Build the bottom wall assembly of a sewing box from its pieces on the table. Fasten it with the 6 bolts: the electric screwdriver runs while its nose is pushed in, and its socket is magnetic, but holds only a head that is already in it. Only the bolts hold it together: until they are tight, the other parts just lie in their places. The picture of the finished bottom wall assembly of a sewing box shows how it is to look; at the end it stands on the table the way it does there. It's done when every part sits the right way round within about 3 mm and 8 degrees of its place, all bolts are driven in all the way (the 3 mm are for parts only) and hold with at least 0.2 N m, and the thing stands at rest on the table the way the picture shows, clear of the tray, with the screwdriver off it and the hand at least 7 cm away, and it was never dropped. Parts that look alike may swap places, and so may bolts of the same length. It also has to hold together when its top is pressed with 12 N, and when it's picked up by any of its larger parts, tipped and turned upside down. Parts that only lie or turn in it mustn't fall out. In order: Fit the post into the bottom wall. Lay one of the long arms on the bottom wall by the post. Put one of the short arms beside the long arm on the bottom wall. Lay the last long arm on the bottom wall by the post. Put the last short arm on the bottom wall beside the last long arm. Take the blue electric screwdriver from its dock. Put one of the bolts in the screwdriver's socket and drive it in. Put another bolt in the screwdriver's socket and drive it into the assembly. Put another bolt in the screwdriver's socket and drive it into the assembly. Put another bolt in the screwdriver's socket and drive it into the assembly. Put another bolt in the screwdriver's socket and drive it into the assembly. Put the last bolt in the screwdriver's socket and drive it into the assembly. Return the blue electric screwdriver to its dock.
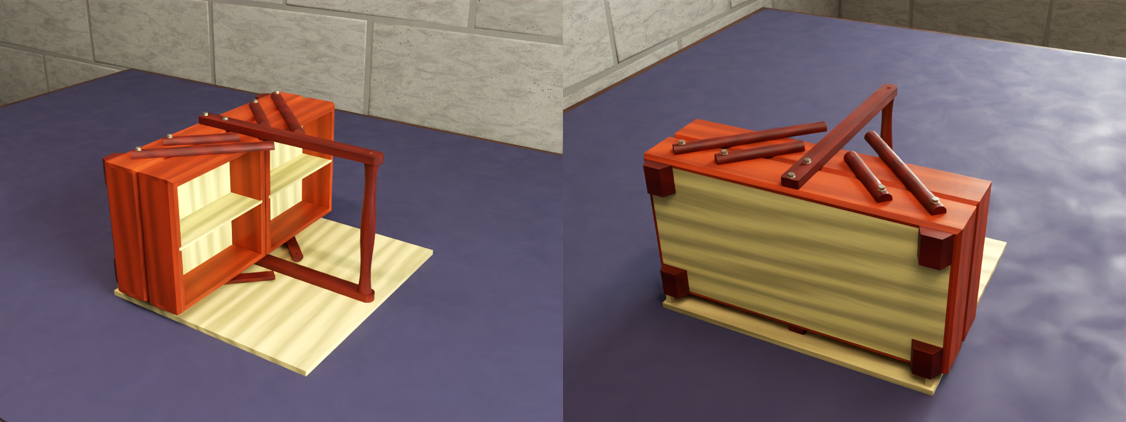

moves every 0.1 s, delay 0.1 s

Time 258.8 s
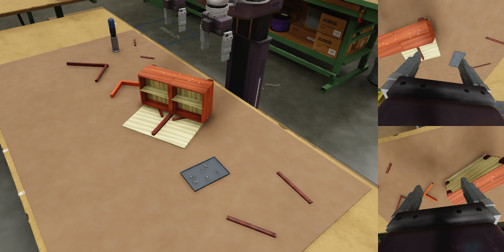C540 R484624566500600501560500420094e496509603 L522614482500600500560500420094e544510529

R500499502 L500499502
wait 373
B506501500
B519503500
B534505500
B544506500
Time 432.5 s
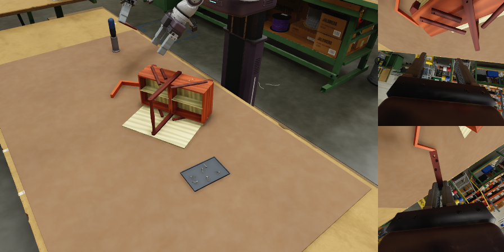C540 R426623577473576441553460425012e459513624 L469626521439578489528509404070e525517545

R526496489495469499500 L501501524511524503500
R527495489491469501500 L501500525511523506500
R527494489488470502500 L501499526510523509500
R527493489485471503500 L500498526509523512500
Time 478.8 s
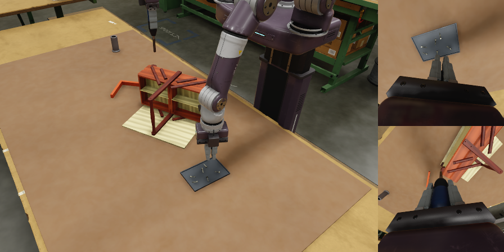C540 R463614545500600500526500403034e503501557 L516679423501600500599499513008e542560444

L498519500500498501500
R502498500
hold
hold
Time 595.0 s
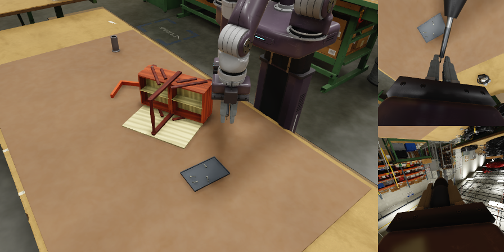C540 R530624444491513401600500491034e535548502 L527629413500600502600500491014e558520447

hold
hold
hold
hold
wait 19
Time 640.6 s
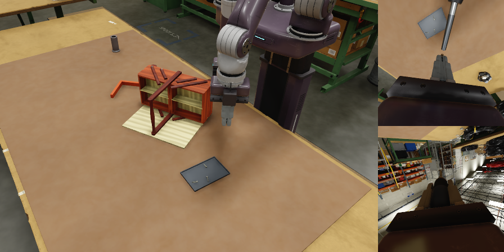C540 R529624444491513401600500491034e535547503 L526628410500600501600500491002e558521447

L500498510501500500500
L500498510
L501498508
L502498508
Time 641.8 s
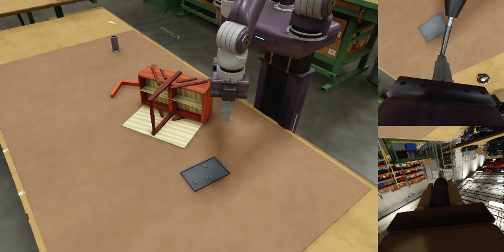C540 R529624445490514401600500490034e535548503 L526628414500600501600500491000e559520449

L502500502
R500498502500500500500 L500499502500500500500
R500498502
hold
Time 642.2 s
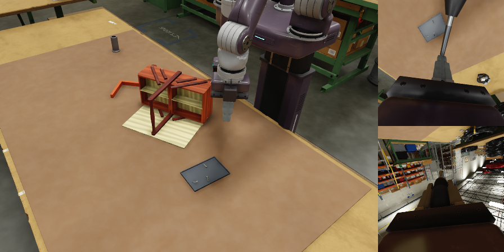C540 R529624444491514401600500491034e535547504 L526628413500600501600500491000e559520448

hold
hold
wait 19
L501499501500500500514
hold
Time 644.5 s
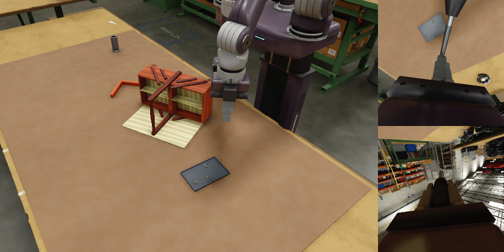C540 R529624444491514401600500491034e535547503 L526628413500600501600500491000e559520448

hold
L500498502
hold
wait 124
L500499498
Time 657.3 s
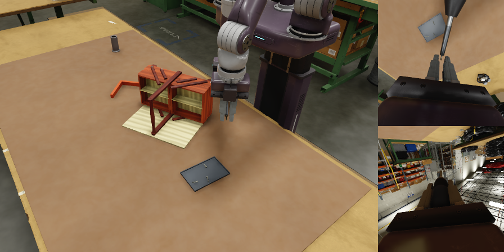C540 R529624444491514401600500491034e535547503 L527628413500600501600500491014e559520448

L499498492
L498497484
L497497476
R497499504501501500500 L497499477500503500500
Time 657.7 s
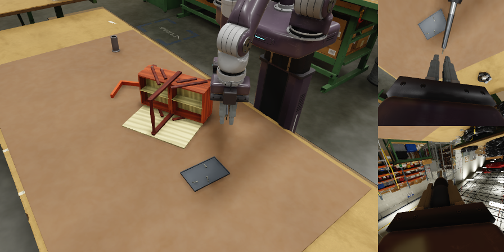C540 R529624444491514401600500491034e535547503 L526627408500600501600500491014e559521446

R493498509504502500500 L497503484500509501495
R484496519509504499500 L496510496500518501500
R475495529514507498500 L495517509500527502500
R468494536518510496500 L495521516500531503500
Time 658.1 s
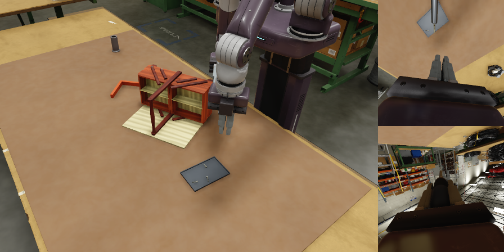C540 R523623451485528405599500485034e532539508 L524632403499600503594502466008e557527442

R464494541521512495500 L495523517500532503500
R463493543521512495500 L495523516501533502500
R464493544521513494500 L495523516501533503500
R467493545521513493500 L496523516500533504500
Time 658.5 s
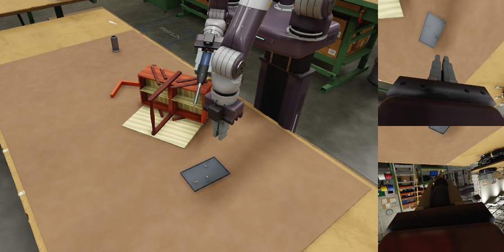C540 R509621467475554419595499470034e526524517 L522641409498600505571505430008e554531441

R471493546521513492500 L496523517500533503500
R475493546520513491500 L496524518500533503500
R479493547520513490500 L495524518500533504500
R483493548520513489500 L496524518500533504500
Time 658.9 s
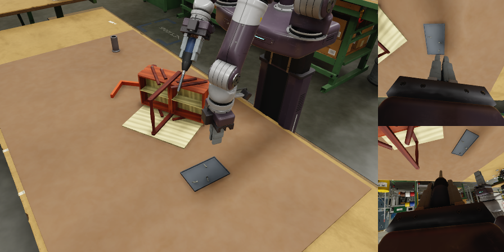C540 R497619486471579445588499453034e523508532 L520652416496600507529508405008e551537441

R487493548519513488500 L496523518500533504500
R490493548518513487500 L496523517500533504500
R492492549518513487500e500491520 L495522516500533505500
R492491549517514485500 L495522516500533505500
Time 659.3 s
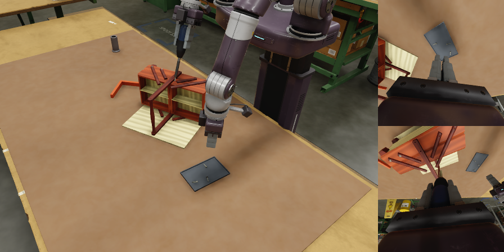C540 R492616509482596479576500435034e523499546 L517664424494599511474509404008e546546442

R494489547516515484500 L496523516500533505500
R495495539513513487500 L496523517500533506500
R496505526509509491500 L496523517499533506500
R499511514505505495500 L496524514499531506500
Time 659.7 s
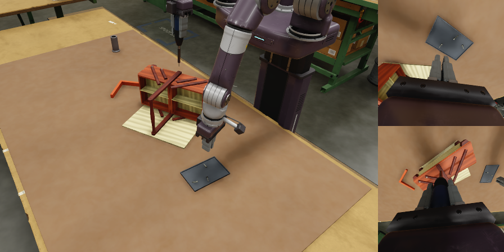C540 R490614523498600497564499423034e521498550 L515673430493599514435506424008e544553443

R501513506 L497525514499529505500
R502510502501500500500 L498525511500521504500
L499522505500510502500
R501499501 L500516502
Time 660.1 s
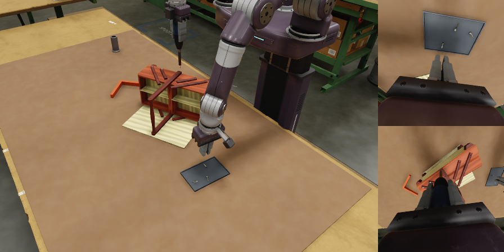C540 R490620526501600500562500422034e516501547 L514685435493598516412501453008e542566445

hold
hold
hold
hold
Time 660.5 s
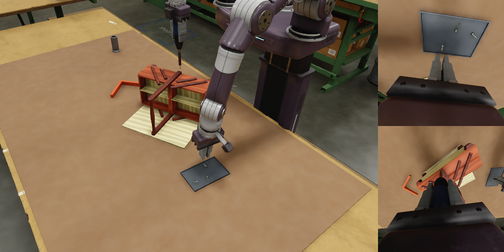C540 R490620526501600500562500422034e516501547 L513687435492598516412501452008e541567445

hold
hold
hold
hold
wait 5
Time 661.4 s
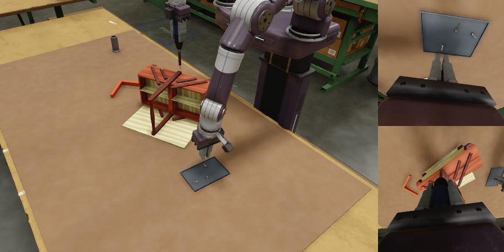C540 R490620526501600500562500422034e516501547 L513687435492598516412501452008e541567445

hold
hold
hold
hold
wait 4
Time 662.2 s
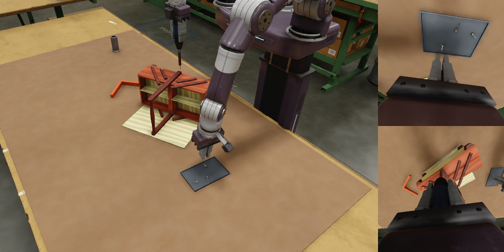C540 R490620526501600500562500422034e516501547 L513687435492598516412501452008e541567445

hold
hold
hold
hold
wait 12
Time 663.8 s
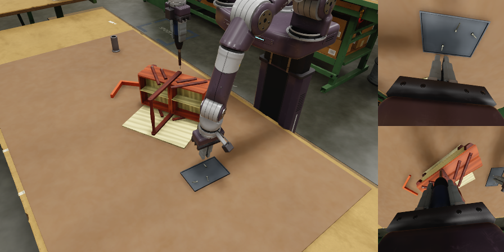C540 R490620526501600500562500422034e516501547 L513687435492598516412501452008e541567445

hold
hold
hold
hold
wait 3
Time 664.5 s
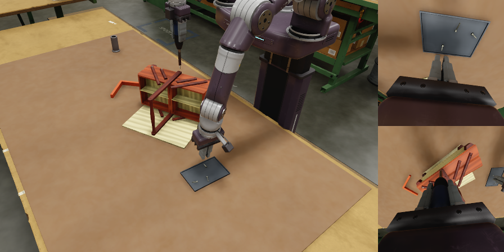C540 R490620526501600500562500422034e516501547 L513687435492598516412501452008e541567445

hold
hold
hold
hold
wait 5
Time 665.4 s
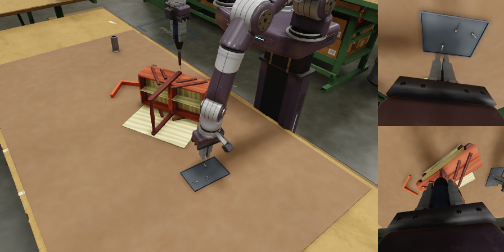C540 R490620526501600500562500422034e516501547 L513687435492598516412501452008e541567445

hold
hold
hold
hold
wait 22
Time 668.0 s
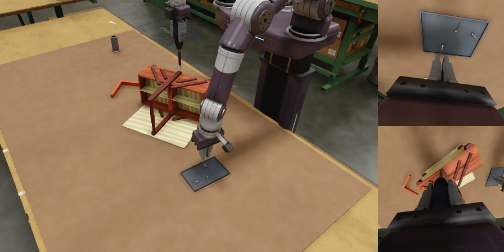C540 R490620526501600500562500422034e516501547 L513687435492598516412501452008e541567445

hold
hold
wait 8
R501500499
R501502497
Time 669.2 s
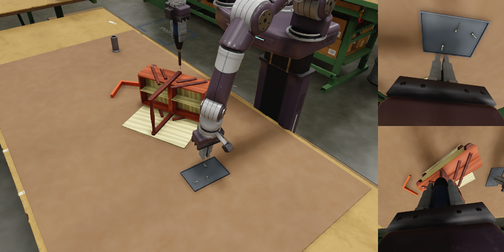C540 R490620526501600500562500422034e516501546 L513687435492598516412501452008e541567445

R500502497
R500502499
R501502500
R501503501
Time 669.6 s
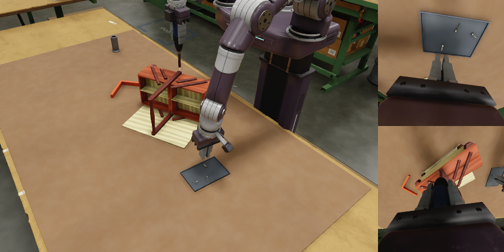C540 R489622525501600500562500422034e514502545 L513687435492598516412501452008e541567445

R501502501
R501502501
R501503500
hold
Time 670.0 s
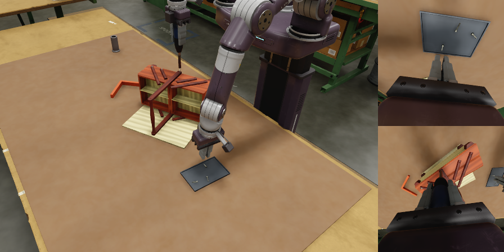C540 R490623525501600500562500422034e513503544 L514687435492598516412501452008e541567445

hold
hold
R501502501
R501502502
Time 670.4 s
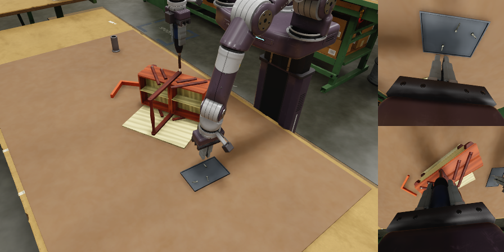C540 R490623524501600500562499422034e513503544 L513687435492598516412501452008e541567445

hold
hold
R501502501
hold
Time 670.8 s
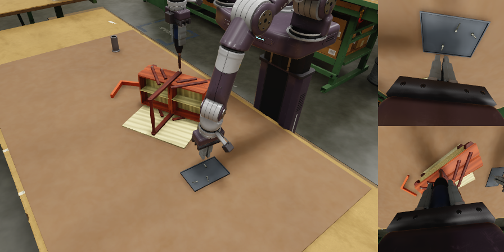C540 R490623524501600500562499422034e513503544 L514687435492598516412501452008e541567445

hold
R501502502
hold
hold
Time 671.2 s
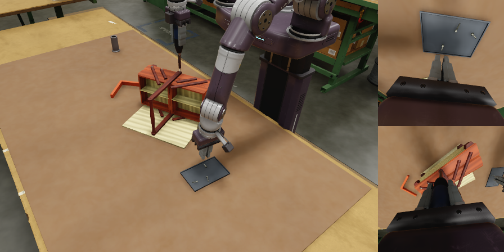C540 R490623524501600500562499422034e513503544 L514687435492598516412501452008e541567445

hold
hold
hold
hold
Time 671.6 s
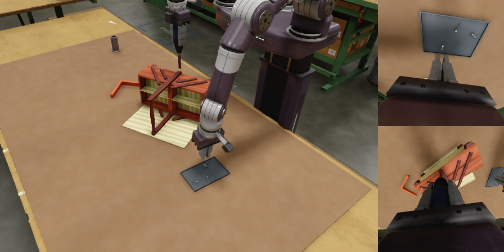C540 R490623524501600500562499422034e513503544 L514687435492598516412501452008e541567445

Re501504500
hold
R501502501 L501499501
hold
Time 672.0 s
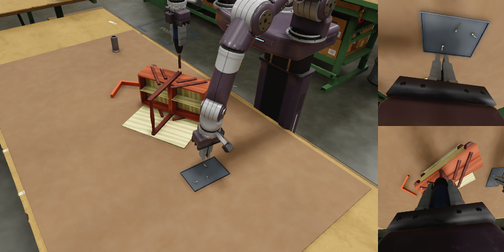C540 R490623524501600500562499422034e514504545 L514687435492598516412501452008e541567445

hold
R501503502
hold
R501502502
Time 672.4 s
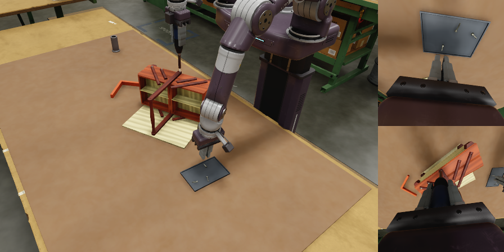C540 R489623524501600500562500422034e514504545 L514687435492598516412501452008e541567445

hold
hold
hold
hold
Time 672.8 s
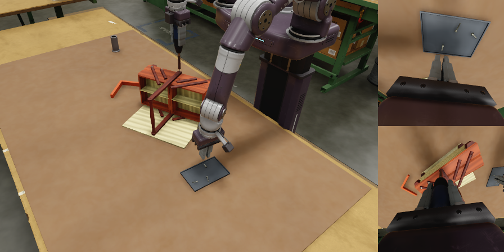C540 R489624525501600500562500422034e513504544 L514687435492598516412501452008e541567445

R502495501
R502489501
R502487501
R501488501
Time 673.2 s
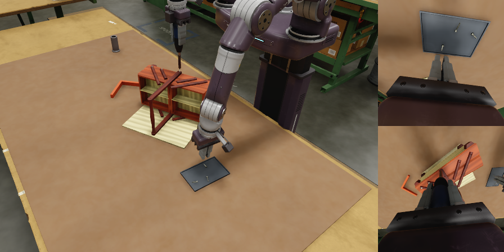C540 R490621525501600500562500422034e516502546 L514687435492598516412501452008e541567445

hold
R500497500
hold
hold
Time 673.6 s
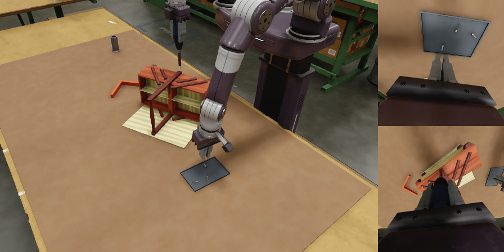C540 R489619524501600500562500422034e516502547 L513687435492598516412501452008e541567445

hold
hold
hold
hold
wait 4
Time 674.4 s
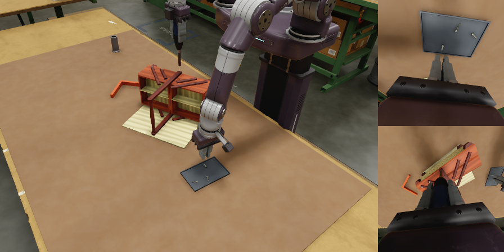C540 R489619524501600500562500422034e516502547 L514687435492598516412501452008e541567445

hold
hold
hold
hold
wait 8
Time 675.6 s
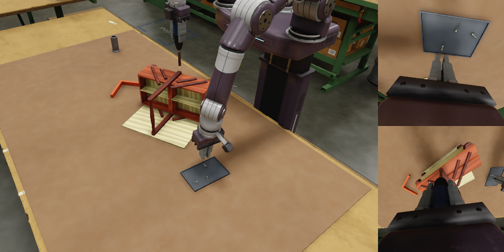C540 R490619525501600500562500422034e516502547 L514687435492598516412501452008e541567445

hold
hold
hold
hold
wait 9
